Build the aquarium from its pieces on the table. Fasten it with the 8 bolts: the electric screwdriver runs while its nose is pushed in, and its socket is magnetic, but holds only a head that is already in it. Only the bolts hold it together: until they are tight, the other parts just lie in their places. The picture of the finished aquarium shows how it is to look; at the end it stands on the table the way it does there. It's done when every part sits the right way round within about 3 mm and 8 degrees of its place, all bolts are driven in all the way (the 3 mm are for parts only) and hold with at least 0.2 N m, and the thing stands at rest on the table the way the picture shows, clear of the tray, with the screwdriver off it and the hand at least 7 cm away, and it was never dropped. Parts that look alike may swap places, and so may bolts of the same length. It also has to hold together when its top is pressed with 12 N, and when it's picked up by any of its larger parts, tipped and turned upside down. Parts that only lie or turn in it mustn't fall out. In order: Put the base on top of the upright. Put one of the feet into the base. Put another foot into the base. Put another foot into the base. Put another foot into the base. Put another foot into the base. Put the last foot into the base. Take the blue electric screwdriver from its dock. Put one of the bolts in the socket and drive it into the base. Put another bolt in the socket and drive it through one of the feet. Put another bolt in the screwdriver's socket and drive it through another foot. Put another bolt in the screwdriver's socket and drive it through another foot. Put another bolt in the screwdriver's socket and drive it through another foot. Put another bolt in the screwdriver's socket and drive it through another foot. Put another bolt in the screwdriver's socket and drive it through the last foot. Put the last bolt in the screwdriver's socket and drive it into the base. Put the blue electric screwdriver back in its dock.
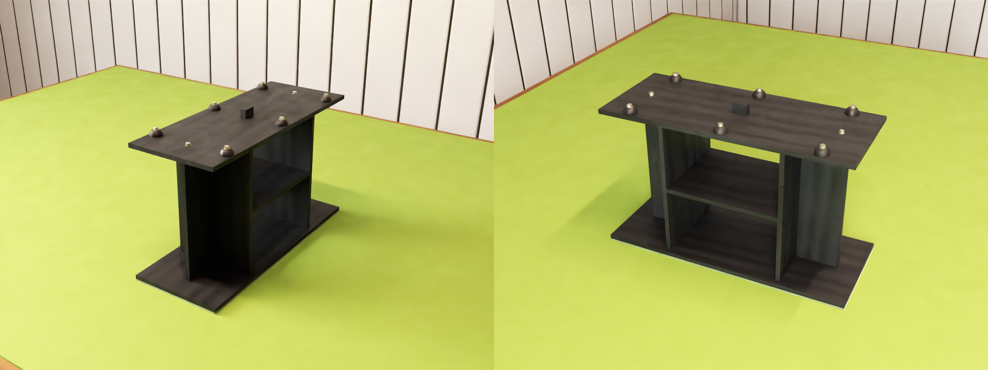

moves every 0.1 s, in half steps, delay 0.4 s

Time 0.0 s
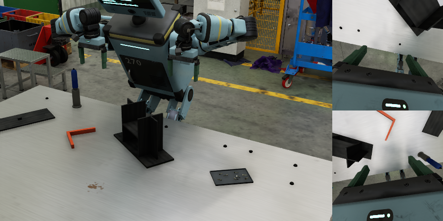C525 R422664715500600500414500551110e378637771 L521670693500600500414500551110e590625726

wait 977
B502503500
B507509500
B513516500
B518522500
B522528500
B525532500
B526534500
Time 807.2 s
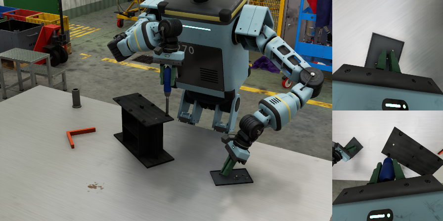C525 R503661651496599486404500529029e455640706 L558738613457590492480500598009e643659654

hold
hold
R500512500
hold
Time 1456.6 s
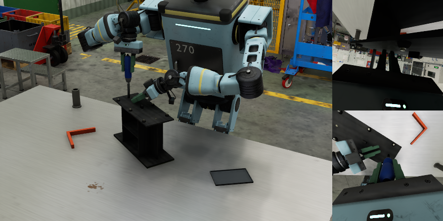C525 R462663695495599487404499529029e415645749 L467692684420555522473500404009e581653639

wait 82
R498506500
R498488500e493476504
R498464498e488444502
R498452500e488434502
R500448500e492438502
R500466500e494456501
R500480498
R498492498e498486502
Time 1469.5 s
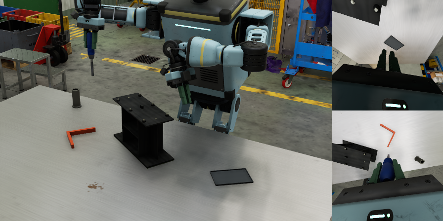C525 R421643712493599488414500551029e407620786 L526677642527592470573500568009e585620634

L544490463502416518500
L544494465500418518500
L544488463495418517500e577500509
L543488461493418518500
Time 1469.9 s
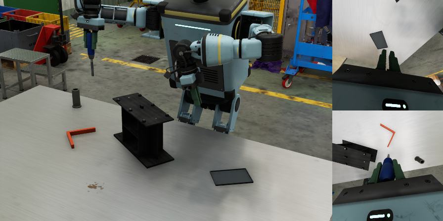C525 R421643712493599488414500551029e407620787 L536674635526596495520500598009e600616634

L543490459489418516500
L541490459489422515500
L533494469492438510500
L522496477493456505500e529494511
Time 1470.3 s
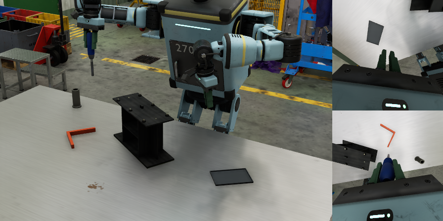C525 R421643712493599488414500551029e407621786 L545673628512599505459500591009e617618635

L511496485495474503500
L507498493496486501500
hold
L502500500
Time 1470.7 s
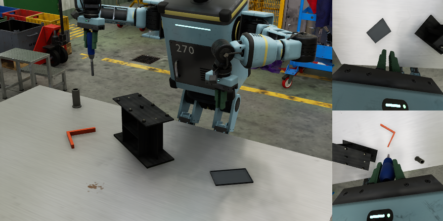C525 R421643712493599488414500551029e407620786 L553671620501600501419500559009e628618639

hold
hold
hold
hold
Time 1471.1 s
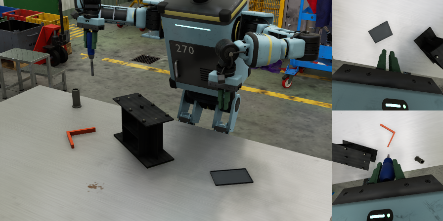C525 R421643712493599488414500551029e407620786 L554670618500600499414501551009e629618639

B498497500
B496492500
B493487500
B490483500
B487479500
B485475500
B483472500
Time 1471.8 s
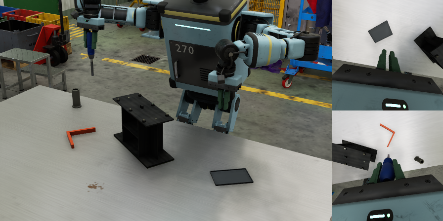C525 R420643713493599488414500551029e405620789 L553671620500600499414501551009e627618642

B482468500
B481466500
B479464500
B478464500
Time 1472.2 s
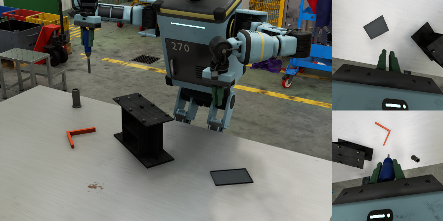C525 R415643724493599488414500551029e399620800 L548670630500600499414501551009e621618653

B478463500
B478462500
B479463500
B479465500
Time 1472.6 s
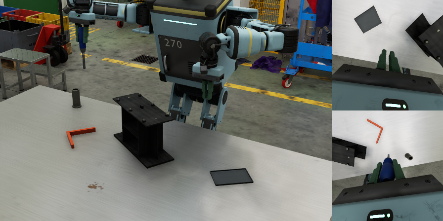C525 R407643737493599488414500551029e393620811 L540670643500600499414501551009e615618664

B481467499
B482469499
B484472500
B485475500
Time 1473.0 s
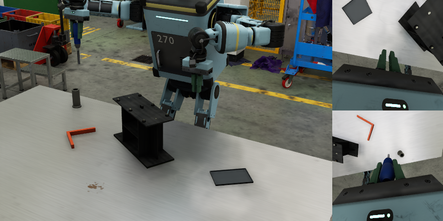C525 R397643755493599488414500551029e382620832 L530670662500600499414501551009e604618684

B487479500
B490483500
B493487500
B496493500
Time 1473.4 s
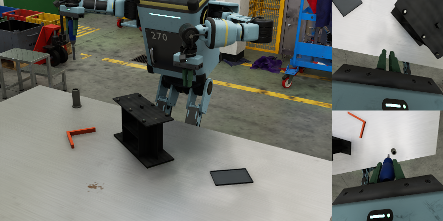C525 R389643769493599488414500551029e375620844 L523670675500600499414501551009e596618697

hold
hold
hold
hold
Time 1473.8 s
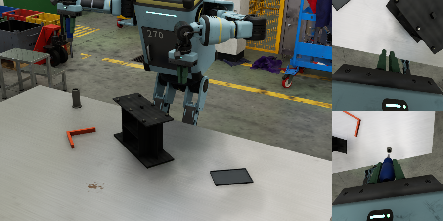C525 R386643776493599488414500551029e372620850 L519670682500600499414501551009e594618702

hold
hold
hold
hold
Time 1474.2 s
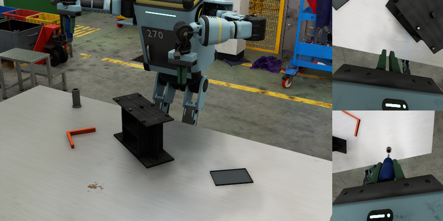C525 R386643775493599488414500551029e372620850 L519670682500600499414501551009e593618702

hold
hold
hold
hold
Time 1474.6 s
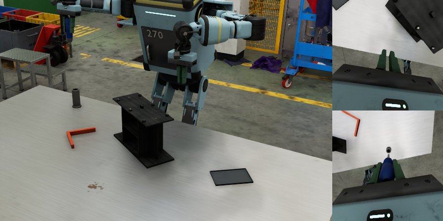C525 R386643776493599488414500551029e372620850 L519670682500600499414501551009e593618702

hold
R500508502
R502528502
R503552504
R505574503
R505586503
R504592501
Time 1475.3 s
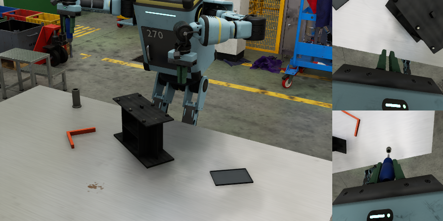C525 R386644776493599488414500551029e372621851 L519670682500600499414501551009e593618703

R502588502
R503588504
R502588502
R500588500
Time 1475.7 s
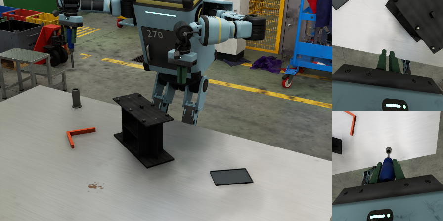C525 R387661776493599488414500551029e372627856 L519670682500600499414501551009e593618703

R500586500e502516502
R500588500
R500578500
R500566502
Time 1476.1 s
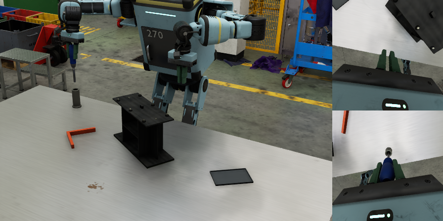C525 R387681777493599488414500551029e373633858 L519670682500600499414501551009e593618703

R500544500
R500528500
R502518500
R502510500
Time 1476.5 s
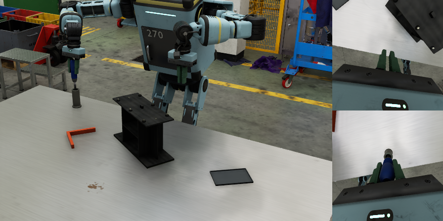C525 R387699777493599488414500551029e373637858 L519670682500600499414501551009e593618703

R500506500
R500504500
hold
hold
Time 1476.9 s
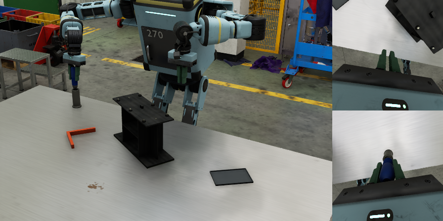C525 R387705777493599488414500551029e373638857 L519670682500600499414501551009e593617703

hold
hold
hold
hold
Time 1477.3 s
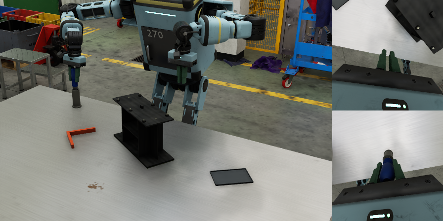C525 R387706776493599488414500551029e373639857 L519670682500600499414501551009e593618703

R500500500
R500502500
R500506500
R500506500
R500504500
R500504500
R500504500
R500504500
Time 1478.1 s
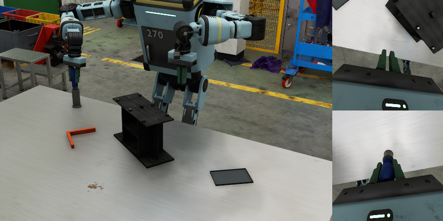C525 R387707776493599488414500551029e373639857 L519670682500600499414501551009e593618703

R500504500
R500498500
hold
hold
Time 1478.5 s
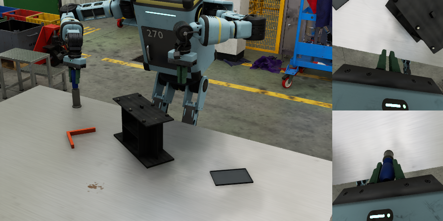C525 R387708776493599488414500551029e373639857 L519670682500600499414501551009e593618703

hold
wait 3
R500500500500500500526
hold
hold
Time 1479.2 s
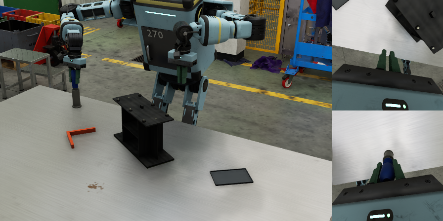C525 R387708776493599488414500551029e373639857 L519670682500600499414501551009e593618703

hold
R500494500
R500478500
R500454500
R500430502
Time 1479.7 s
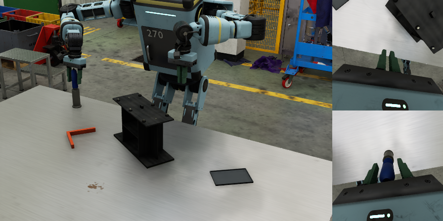C525 R387708776493599488414500551055e373639857 L519670682500600499414501551009e593617703

R502414500
R502406500
R502414500
R500432500
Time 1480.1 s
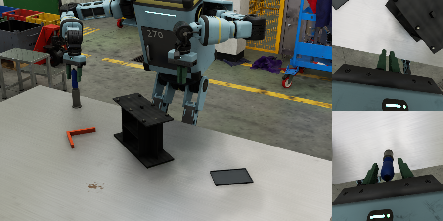C525 R387701776493599488414500551055e373637858 L519670682500600499414501551009e593618703

R500454498
R498472498
R500484500
R500494500
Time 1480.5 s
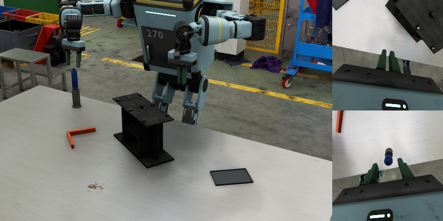C525 R387682776493599488414500551055e373632858 L519670682500600499414501551009e593617703

hold
hold
hold
hold
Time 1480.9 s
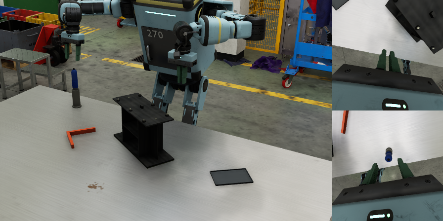C525 R387677776493599488414500551055e372631857 L519670682500600499414501551009e593618703

hold
hold
hold
hold
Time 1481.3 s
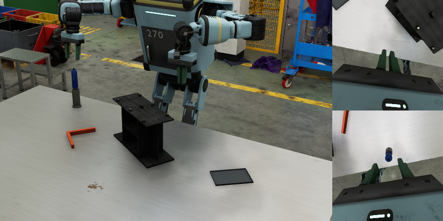C525 R387677776493599488414500551055e372631857 L519670682500600499414501551009e593618703

hold
hold
hold
hold
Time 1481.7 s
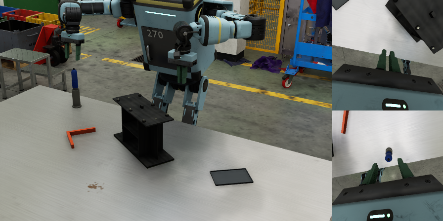C525 R387677776493599488414500551055e372631857 L519670682500600499414501551009e593618703

done
